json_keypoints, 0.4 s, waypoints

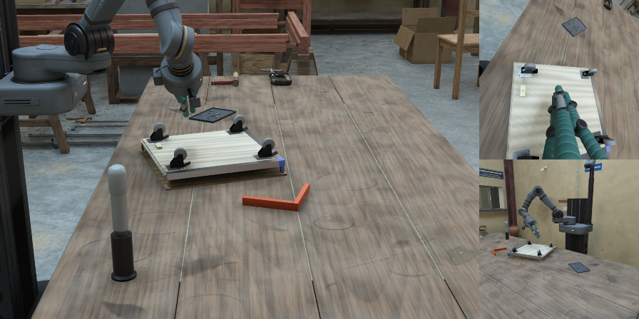R 463 -73 150, 3 68 -73, 43 65 62, 9. Base. Camera 570 -1920 649, 2 94 -33, 100 -2 -1
{"arm": {"points": [459.6, -154.7, 237.3, 456.9, -82.2, 140.6, 469.4, -63.5, 158.6]}, "base": [0.0, 0.0, 0.000]}

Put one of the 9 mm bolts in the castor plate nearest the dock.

{"arm": {"points": [435.3, -279.6, 217.5, 432.3, -185.1, 142.5, 452.2, -176.2, 157.6]}}
